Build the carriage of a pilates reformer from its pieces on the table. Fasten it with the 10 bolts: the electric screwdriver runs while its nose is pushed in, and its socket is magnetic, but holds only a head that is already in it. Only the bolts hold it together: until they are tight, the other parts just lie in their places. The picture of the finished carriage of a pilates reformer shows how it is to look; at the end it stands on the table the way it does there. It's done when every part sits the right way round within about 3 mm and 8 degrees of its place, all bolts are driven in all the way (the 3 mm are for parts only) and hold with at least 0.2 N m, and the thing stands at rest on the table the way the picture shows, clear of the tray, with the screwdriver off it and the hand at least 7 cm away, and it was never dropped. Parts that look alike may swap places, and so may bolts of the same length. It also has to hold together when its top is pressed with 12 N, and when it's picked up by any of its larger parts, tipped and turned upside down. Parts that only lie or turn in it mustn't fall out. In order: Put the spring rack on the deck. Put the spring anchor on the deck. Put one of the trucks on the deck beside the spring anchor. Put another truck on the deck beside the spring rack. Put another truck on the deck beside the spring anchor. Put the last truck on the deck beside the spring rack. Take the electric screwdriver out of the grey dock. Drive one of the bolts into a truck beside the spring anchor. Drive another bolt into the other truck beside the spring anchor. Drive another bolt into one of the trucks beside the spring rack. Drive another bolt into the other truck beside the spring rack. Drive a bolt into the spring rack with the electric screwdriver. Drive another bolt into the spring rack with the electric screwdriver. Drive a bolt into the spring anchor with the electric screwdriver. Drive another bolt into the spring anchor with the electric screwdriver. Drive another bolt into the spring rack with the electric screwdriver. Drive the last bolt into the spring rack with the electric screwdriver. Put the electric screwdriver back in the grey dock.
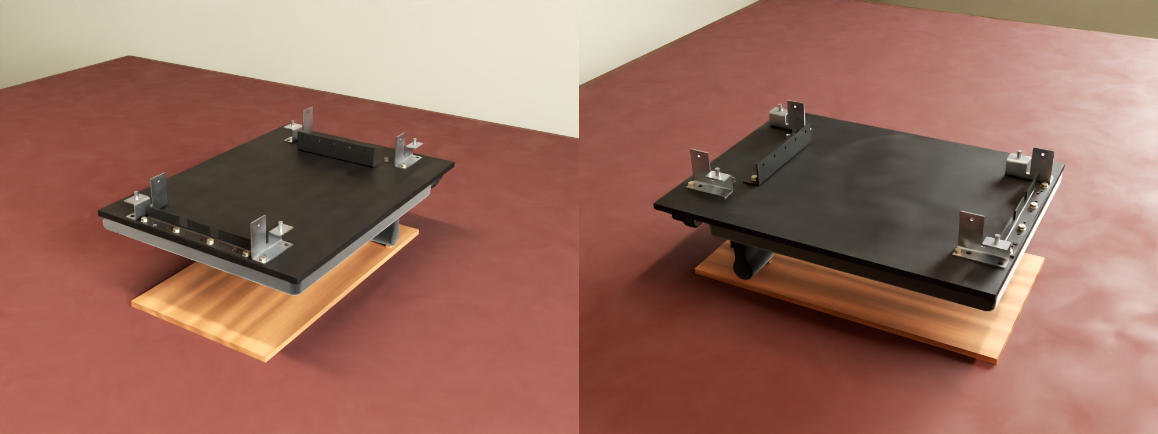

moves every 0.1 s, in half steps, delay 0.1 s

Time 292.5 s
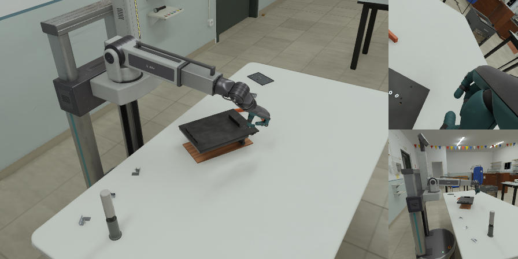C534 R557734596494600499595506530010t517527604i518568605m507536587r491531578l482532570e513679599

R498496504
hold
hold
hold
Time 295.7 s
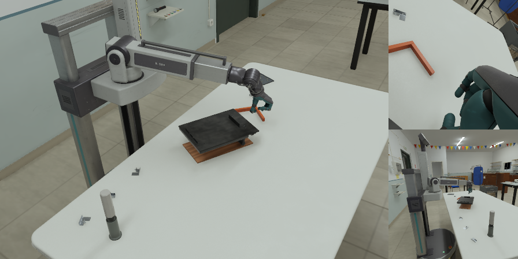C534 R563740641481598494582519554014t517524604i517571605m507536587r491531578l482532570e528683632

R514516605502482508500
R514516605501482509500
R513516603501482509500
R515516602501484509500
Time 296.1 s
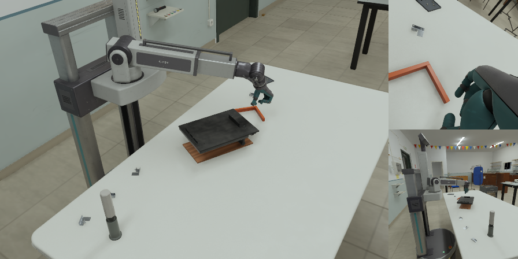C534 R566744663475596490572525564014t517524604i517571605m507536587r491531578l482532570e536685651

R513516603501484509500
R513516603502482508500
R513516603503482510500
R512516601502482511500
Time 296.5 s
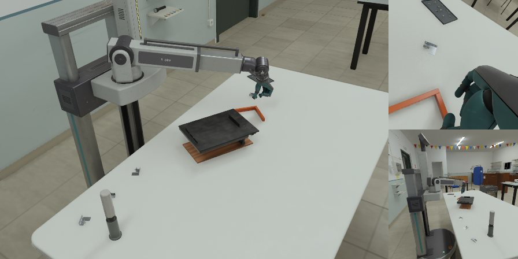C534 R569747686471595486562530573014t517524604i517571605m507536587r491531578l482532570e544688669

R512514601501482509500
R512514601501482509500
R514516600501484509500
R513518594501484509500
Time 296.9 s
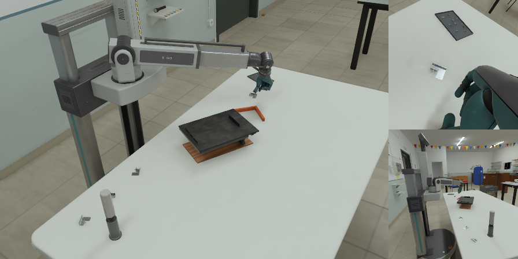C534 R571751708466592482549534580014t517524604i517571605m507536587r491531578l482532570e553691689

R511514584502486508500
R509510567501488506500
R506506547502492503500
R503502529501496502500
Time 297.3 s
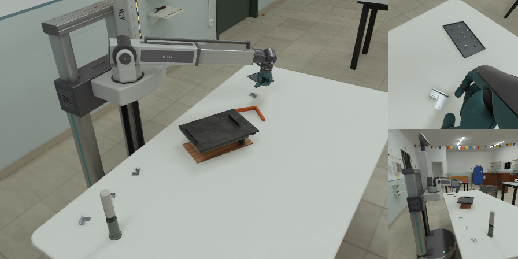C534 R573754726462590478538537585014t517524604i517571605m507536587r491531578l482532570e561695706

R502500511
hold
R501500497
hold
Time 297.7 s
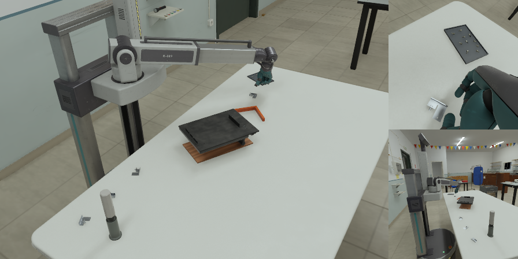C534 R574754730462590477536537586014t517524604i517571605m507536587r491531578l482532570e562695709

hold
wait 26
R499504494501498502500
R493514488
R489528481500498500500
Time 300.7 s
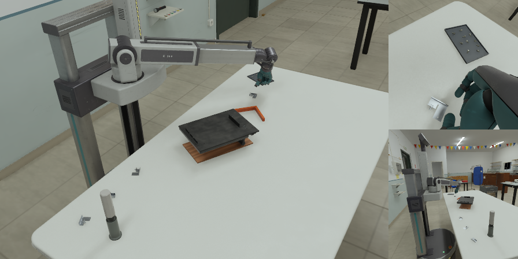C534 R573755730462590477535537586014t517524604i517571605m507536587r491531578l482532570e562696709

R486540476500496500500
R487540477
R492530486
R496522493
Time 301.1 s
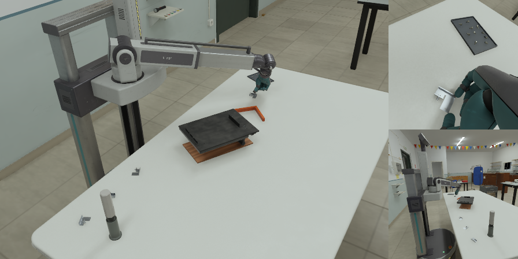C534 R571763726462589477533537587014t517524604i517571605m507536587r491531578l482532570e560702706

R500516500
R502510503
R504508507
R505508509
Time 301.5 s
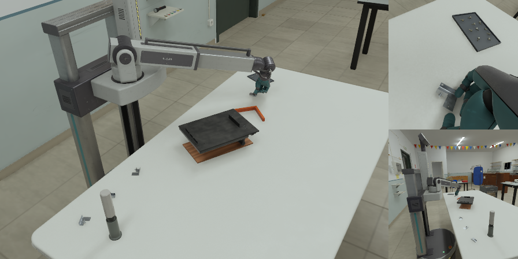C534 R571766726462589477533537587014t517524604i517571605m507536587r491531578l482532570e560706706

R503510510
R502510508
R504510507
R503502505
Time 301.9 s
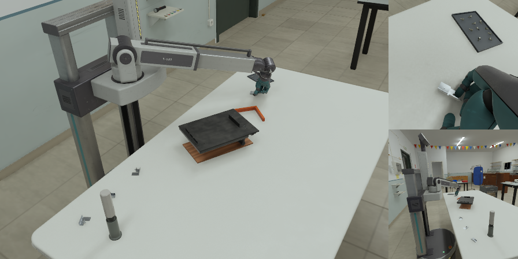C534 R572768728462589476533537587014t517524604i517571605m507536587r491531578l482532570e561707708

R501494502i500502501
R502484499
R501476497i500500501
R499478498501498495500t500504500i500496500
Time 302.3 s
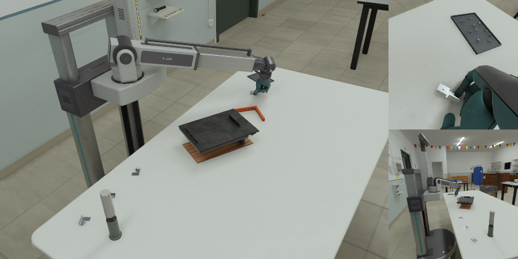C534 R572767729462589476533537587014t517524604i517571605m507536587r491531578l482532570e561707709

R500484500504498486500t500505500i500495500
R498488501507496480500i500495499
R497488502507494473500t500503500i501495499
R495488503509494467500t500502500i501495499
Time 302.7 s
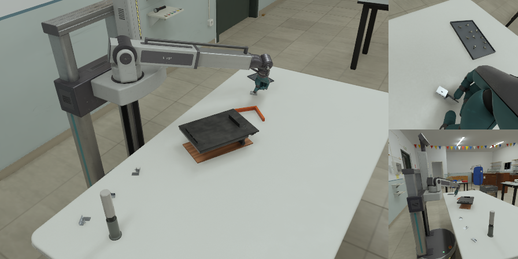C534 R572764730473594479535530589008t517528604i518567605m507536586r491531578l482532570e557703708

R495488503509496467500t500502500
R495488503510496469500t500502500
R496488505510494469500t500503500
R496490505509494467500t501503498i501496498m500500499r500500499l501500500
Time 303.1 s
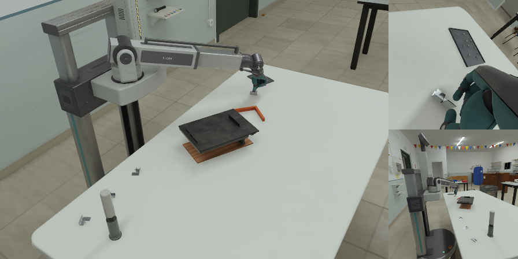C534 R572761731496599484538516591003t517531604i519562604m507536586r491531578l482532570e545701706

R495490503509494467500t501508496i502491495m500498496r501499496l501499497
R497492502509496472500t500501500i500501500m500500501r501500500l500500501
R497494499507496475500i499504502r500500501
R499496498504498484500
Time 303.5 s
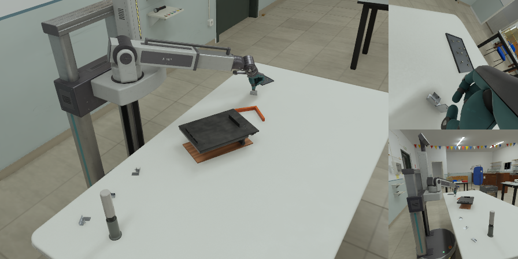C534 R572759732519598490537503593000t518536602i520558602m507535585r492531577l482532569e534702703

Rt500498501
hold
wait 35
R500502500
R502512499
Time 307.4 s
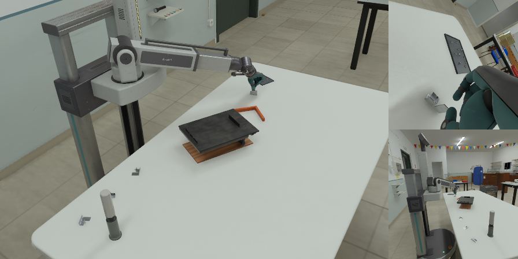C534 R572759732524597491536500593001t518533604i519563605m507536587r491531579l482532571e530703703

R503520498499500498500
R505524497
R505524497
R505520497
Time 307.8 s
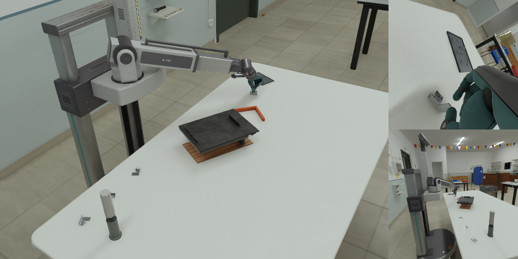C534 R573763732524597491536500593001t518533604i519563605m507536587r491531579l482532571e531706703

R504512495
R502506496
hold
hold
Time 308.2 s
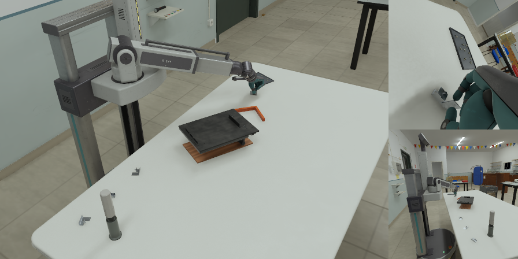C534 R573766732524597491536500593001t518533604i519563605m507536587r491531579l482532571e532709703

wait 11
Rt500502500i500498500
Rt500505500i501495499
hold
Ri501495499
Ri500495499
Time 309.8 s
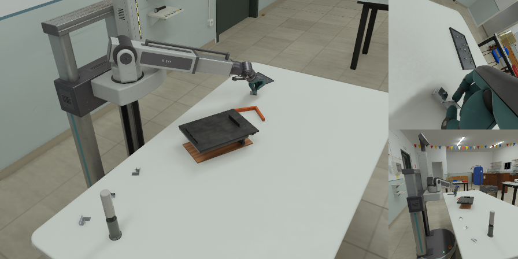C534 R573766732524597491536500593000t518537604i519559604m507536587r491531579l482532571e532709703

Rt500501500
Rt499502500i500496499
Rt500503500
Rt500503500
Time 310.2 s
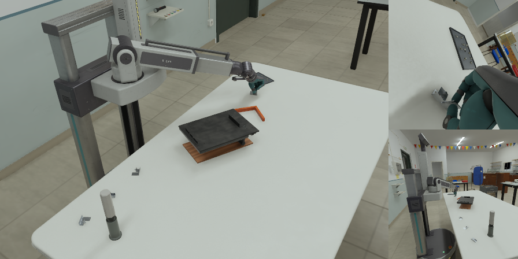C534 R573766732524597491536500593000t518539604i520554603m507536587r491531579l482532571e532709703

Rt500500498i500498498m500500499r500500498l501500499
Rt501501498i501497498m500498496r500499496l501500497
Rl502499496
Rt501503499m500498496r500499496l502499496
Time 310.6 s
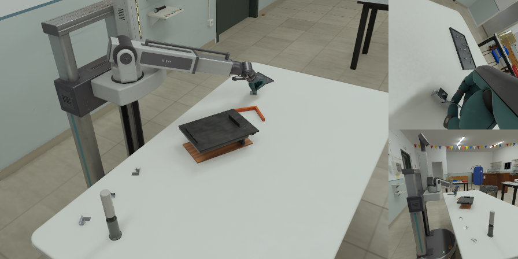C534 R573766732524597491536500593000t517539603i520553602m507536586r491531577l482532569e532709703

Rt500503499m500498496r500499496l501499496
Ri500498499m500498496r500499496l501500497
Rm500499496r500499496l501500497
Rr500499496
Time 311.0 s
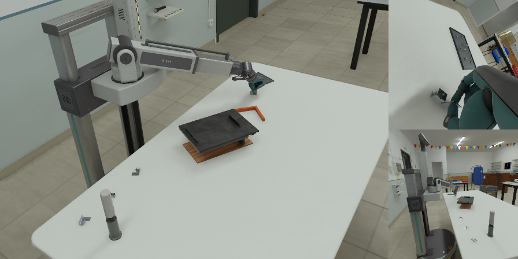C534 R573766732524597491536500593000t518540604i520552602m507533581r491530573l483531564e532709703

R501496497m500500497r500499496l500500498
R501488497
R501480497m500500498r500500497
R499474498m500500498
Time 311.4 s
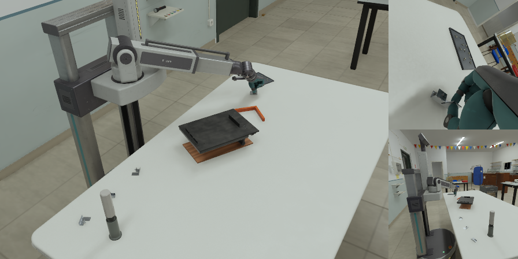C534 R573765732525597491536500593000t518540604i520552602m507533578r492529570l483531561e532708703

R499474498
R502484499
R502494499
hold
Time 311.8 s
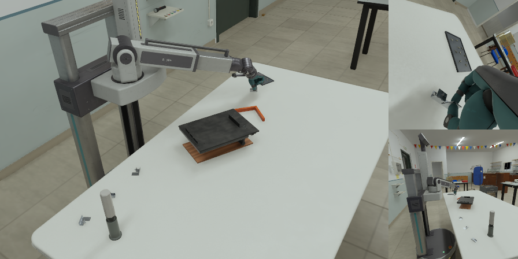C534 R573760732525596491536500593000t518540604i520552602m507533576r492529569l483531561e531704703

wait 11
Rt501503498
hold
hold
hold
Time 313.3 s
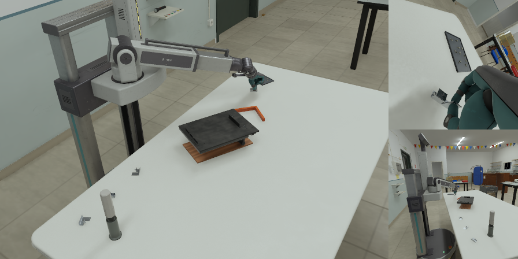C534 R573760732525597491536500593000t518540603i520552602m507533576r492529569l483531561e532704703

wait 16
R497494490500498500500
R493488481500496500500
R486478464500492500500
R480470449499490503500
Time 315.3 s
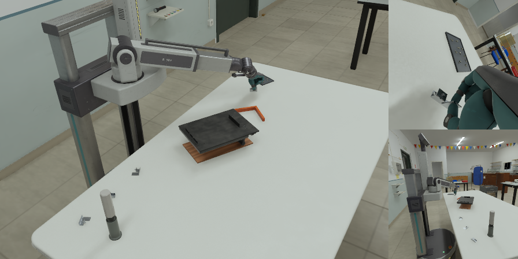C534 R573759731525596491535500594000t518540603i520552602m507533576r492529569l483531561e531703701

R474464434499486503500
R468462421499482503500
R464462414499480503500
R462462411498480504500
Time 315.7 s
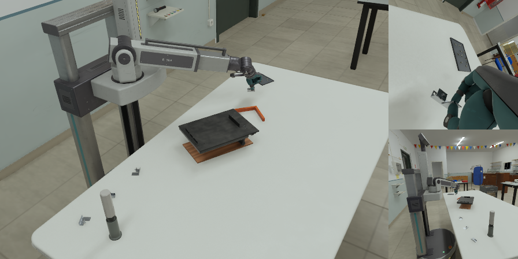C534 R567752718525597493525501597000t518540603i520552602m507533576r492529569l483531561e527697689

R462464411498480504500
R463466408498480504500
R463470408498480504500
R460472407498480504500
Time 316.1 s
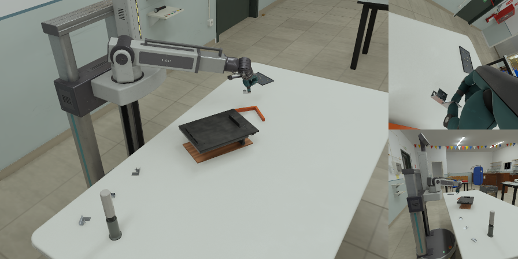C534 R559745700525597496510502599000t518540603i520552602m507533576r492529569l483531561e523690672

R460474407498480504500
R460476407498480504500
R462480406498480504500
R461484405498480504500
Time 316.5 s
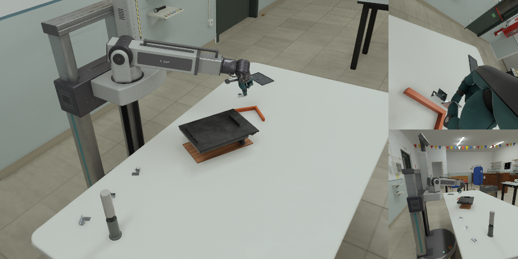C534 R550739681524597498495503600000t518540603i520552602m507533576r492529569l483531561e519684656

R461486405498478504500
R462488406498478504500
R465492416498482504500
R469496426498484504500
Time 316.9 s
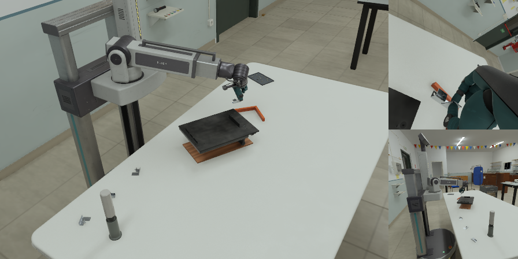C534 R542736661523597501480504598000t518540603i520552602m507533576r492529569l483531561e515682640

R476500442498486504500
R485502458498490504500
R492502474
hold
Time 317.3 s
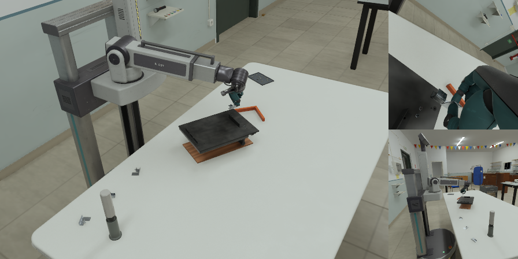C534 R537735649522598502470504595000t518540603i520552602m507533576r492529569l483531561e514681631

hold
hold
hold
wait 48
Ri500497498
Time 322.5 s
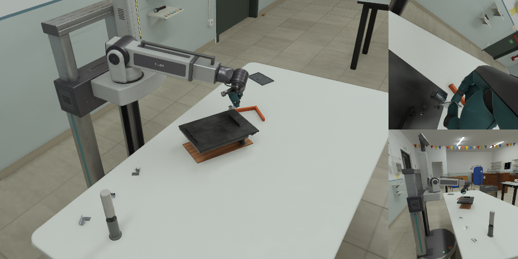C534 R536735648521598502470505595000t518540603i520552602m507533576r492529569l483531561e514681630

hold
hold
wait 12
R501502497
R500508496497498499500
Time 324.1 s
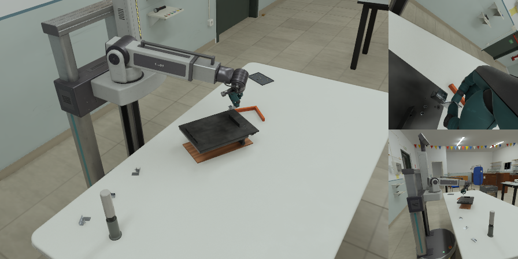C534 R536736648521598502470505595000t518540603i520552602m507533576r492529569l483531561e514681630

R501516495
R501522495496498500500
R502522496496498500500
R501518497497498499500
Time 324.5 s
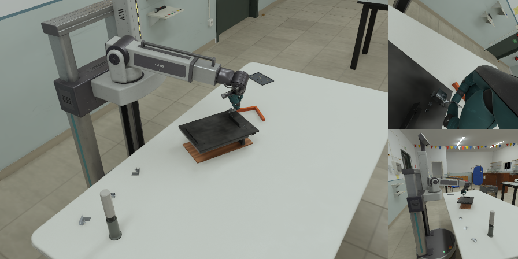C534 R536739648521598499469507595000t518540603i520552602m507533576r492529569l483531561e514683630

R501512497
R499506498
hold
hold
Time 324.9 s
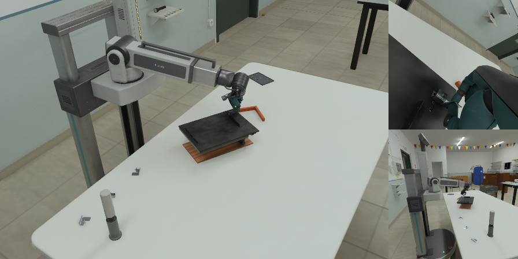C534 R536742648522598499468508594000t518540603i520552602m507533576r492529569l483531561e515685631

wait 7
Rt500503499
hold
hold
hold
hold
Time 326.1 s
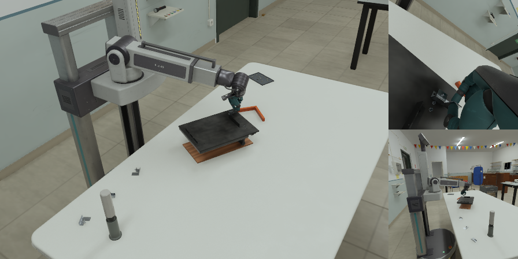C534 R536742648522598499468508594000t518540604i520552602m507533576r492529569l483531561e515685631

hold
hold
hold
Ri500498499
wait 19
Rt501503498
hold
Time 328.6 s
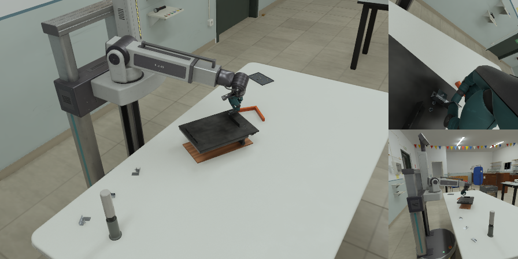C534 R536742648522598499468508594000t518540604i520552602m507533576r492529569l483531561e515685631

hold
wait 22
R501500497
R502504499
R502506499501500502500
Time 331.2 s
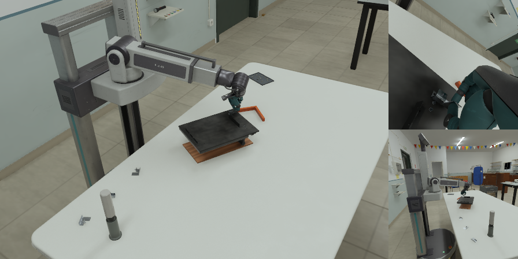C534 R536742648522598499468508594000t518540603i520552602m507533576r492529569l483531561e515685631

R500504500
hold
hold
hold
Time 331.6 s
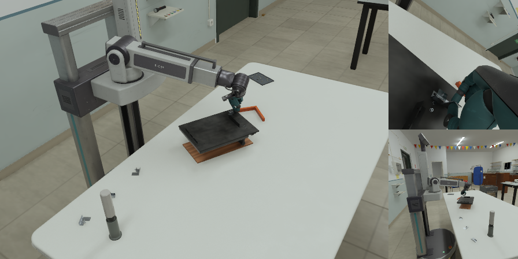C534 R537742648521598499468508594000t518540603i520552602m507533576r492529569l483531561e515686631

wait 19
Rt500503499
hold
hold
hold
hold
hold
hold
hold
hold
hold
hold
hold
hold
hold
hold
hold
hold
hold
hold
Rt501503498
hold
hold
hold
hold
hold
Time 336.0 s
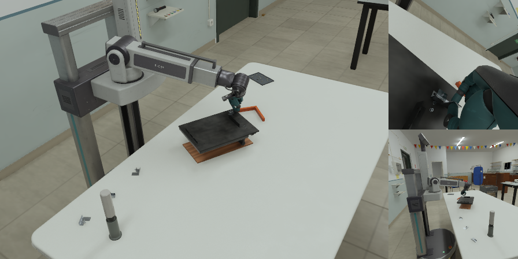C534 R537742648521598499468508594000t518540603i520552602m507533576r492529569l483531561e515686631

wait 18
Rt500501499i500499499r500500499
Rt500499500i500501500r500500499
Rr499500500
Rt500499500r499500500
Rt500499501i500501501r500500499
Rt500498500i499502501r501500500
Rt500494501i499507502m500500502r500500501l500500502
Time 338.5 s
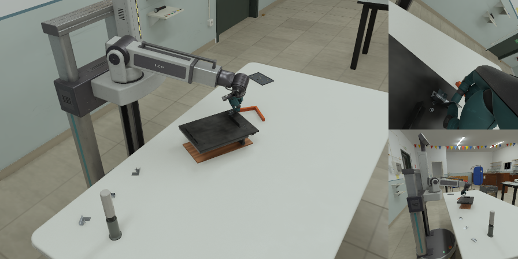C534 R537742648521598499468508594000t518539604i520553602m507533576r491529569l482531561e515686631

R501500497t500491500i498511502m500502506r500501503l500501505
Rt499488500i498512502m500502507l500501506
Rt499492500i498509501m499502507r500501503l500501506
Rt500496500r500501503l500501506
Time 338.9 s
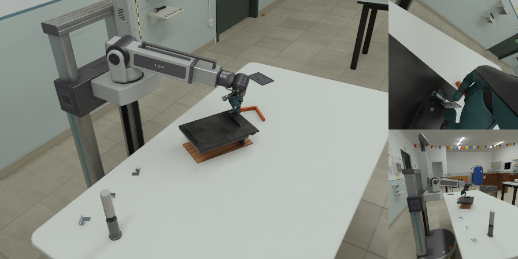C534 R537743648521598499468508594004t518530604i518563605m507534581r492530572l482531564e515686631

Rt500501500i500502500m500501503r500501503l500501504
Rm500501503r500501503
Rt500501500m500501502l500501502
hold
hold
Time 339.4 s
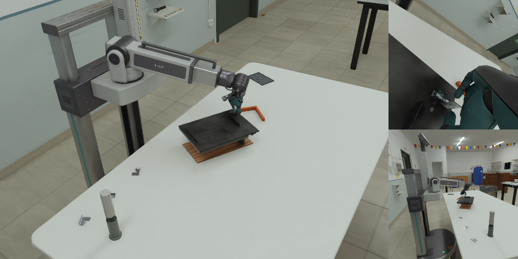C534 R537743648521598499468508594010t517527604i518568605m506536586r492531578l482532570e515686631

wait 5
R499494498
R496486498
R495476499
R495468499
R495468499
